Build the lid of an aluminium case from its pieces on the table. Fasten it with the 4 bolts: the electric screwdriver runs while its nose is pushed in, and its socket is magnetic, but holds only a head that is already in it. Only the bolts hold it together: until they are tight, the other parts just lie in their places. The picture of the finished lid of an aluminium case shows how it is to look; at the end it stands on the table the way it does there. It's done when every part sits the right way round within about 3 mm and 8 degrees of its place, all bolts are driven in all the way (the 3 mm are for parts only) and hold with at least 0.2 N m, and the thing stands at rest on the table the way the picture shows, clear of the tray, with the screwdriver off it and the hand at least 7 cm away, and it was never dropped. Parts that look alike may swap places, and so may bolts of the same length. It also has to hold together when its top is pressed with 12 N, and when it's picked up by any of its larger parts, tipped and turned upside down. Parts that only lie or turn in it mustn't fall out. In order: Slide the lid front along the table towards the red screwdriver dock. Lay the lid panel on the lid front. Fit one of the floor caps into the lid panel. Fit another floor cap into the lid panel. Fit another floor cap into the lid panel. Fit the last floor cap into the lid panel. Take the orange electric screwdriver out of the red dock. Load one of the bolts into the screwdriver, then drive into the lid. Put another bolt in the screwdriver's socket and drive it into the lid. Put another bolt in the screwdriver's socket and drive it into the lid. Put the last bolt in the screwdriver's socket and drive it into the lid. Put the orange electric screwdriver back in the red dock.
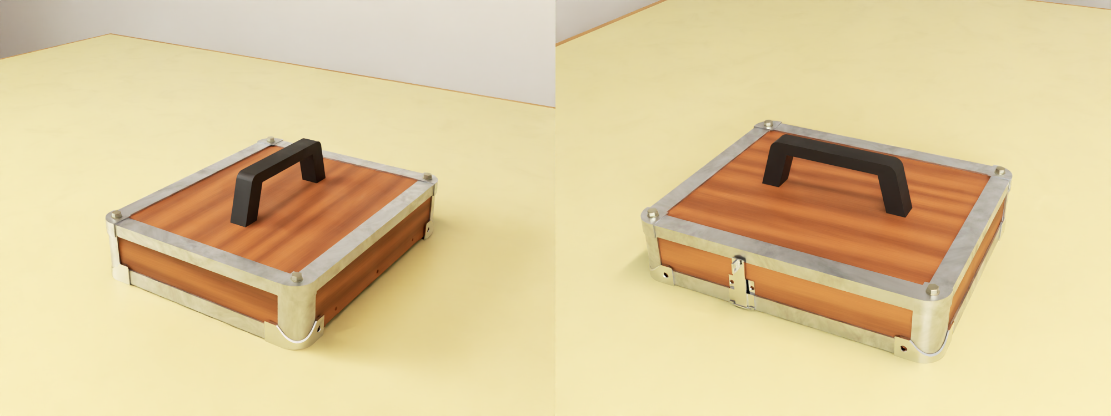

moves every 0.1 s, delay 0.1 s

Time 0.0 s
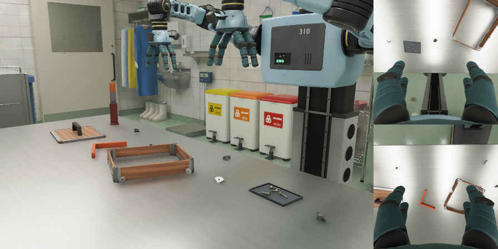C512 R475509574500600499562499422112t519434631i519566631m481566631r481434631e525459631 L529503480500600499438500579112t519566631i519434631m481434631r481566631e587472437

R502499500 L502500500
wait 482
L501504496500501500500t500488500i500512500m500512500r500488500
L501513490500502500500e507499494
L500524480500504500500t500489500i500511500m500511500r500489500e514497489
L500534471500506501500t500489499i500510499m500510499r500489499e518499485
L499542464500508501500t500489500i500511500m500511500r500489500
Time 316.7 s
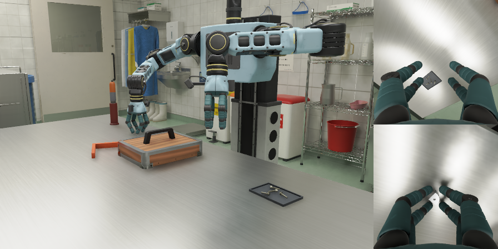C512 R443584623500600499585500448008t519488631i519513631m481513631r481487631e462506693 L518546475496598479519522596050t519533631i519467631m481467631r481533631e596489486

Rt500506500i500495500m500495500r500505500
Ri500495500m500495500r500505500
Ri500495500m500495500r500505500
Rt500503499i500497499m500498499r500502499
Rm500498499r500502499
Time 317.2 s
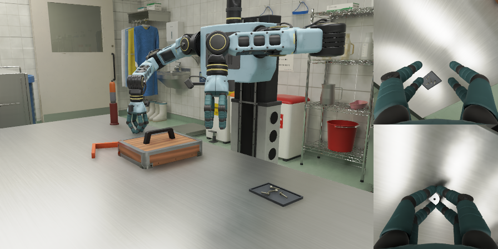C512 R443584623500600499585500448000t519495632i519507632m481506631r481494631e462506693 L518546475496598479519522596050t519533631i519467631m481467631r481533631e596489486

Rt500503499i500498499m500498499r500502499
hold
Ri500497499
Rr500502499
hold
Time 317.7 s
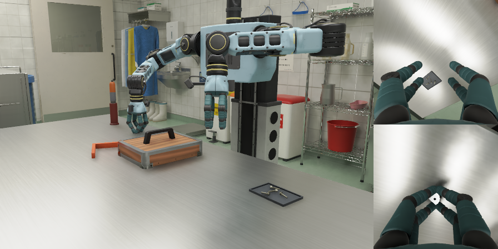C512 R443584623500600499585500448000t519497631i519506631m481506631r481494631e462506693 L518546475496598479519522596050t519533631i519467631m481467631r481533631e596489486

R501498501
R501496501
R501493500
R501491500
R501488500
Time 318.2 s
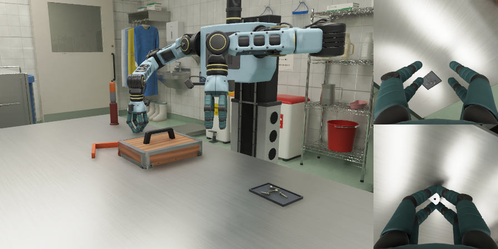C512 R443582623499600499586500448000t519496631i519506631m481506631r481495630e462505693 L518546475496598479519522596050t519533631i519467631m481467631r481533631e596489486

R501486501
R501487501m500498499
R501491501
hold
hold
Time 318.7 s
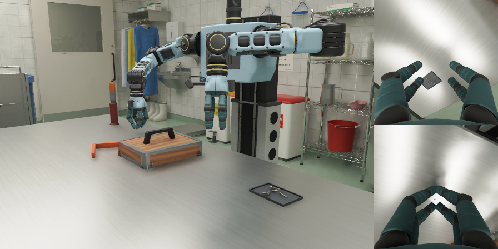C512 R443578623499600499585500448000t519496631i519506631m481505631r481495630e461502694 L518546475496598479519522596050t519533631i519467631m481467631r481533631e596489486

hold
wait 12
Rr500501500
hold
hold
Rr500502499
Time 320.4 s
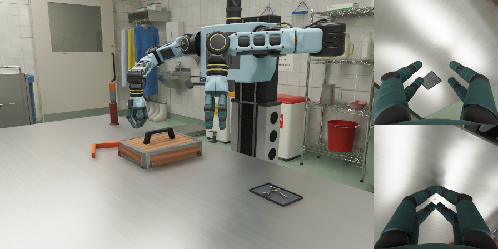C512 R443578623500600499585500448000t519496631i519506631m481505631r481494631e461502694 L518546475496598479519522596050t519533631i519467631m481467631r481533631e596489486

hold
hold
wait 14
R501499499500498500500
R501499495500494500500
R500498491500488500500
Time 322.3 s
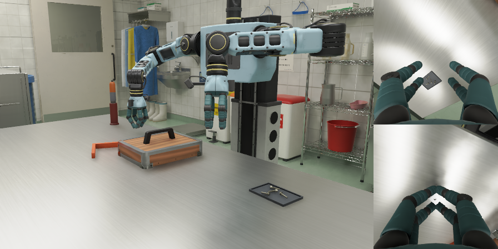C512 R443578622500600499586500449000t519496631i519506631m481505631r481495631e461503694 L518546475496598479519522596050t519533631i519467631m481467631r481533631e596489486

R499496487500483500500
R499495484500479500500
R500495482500477500500
R501495481500476500500
R500495481500476500500
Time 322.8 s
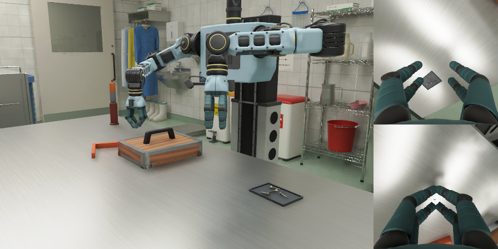C512 R443576616500600500597500474000t519496631i519506631m481505631r481495631e460512689 L518546475496598479519522596050t519533631i519467631m481467631r481533631e596489486

R500495482500476500500
R499494483499476500500
R499494483499476501500
R499495483500476501500
R499495482500476501500
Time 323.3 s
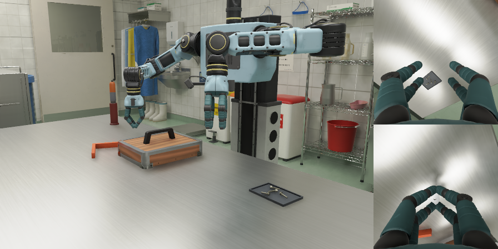C512 R442574609500600500600500510000t519497631i519506631m481505631r481495631e458518682 L518546474496598479519522596050t519533631i519467631m481467631r481533631e596489486

R500495482500476500500
R499494482499476500500
R500494483499476500500
R499494484500476500500
R500495484500476500500
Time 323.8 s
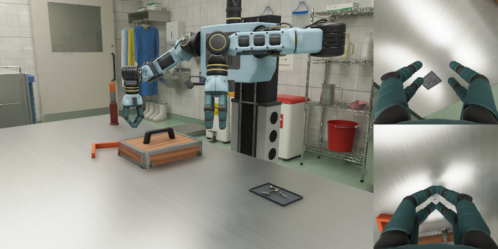C512 R441572602501600500591500541000t519497631i519506631m481505631r481495631e456521676 L518546474496598479519522596050t519533631i519467631m481467631r481533631e596489486

R500495483500476500500
R500495483500476501500
R500494482499476501500
R499493482499477500500
R499493482500477500500
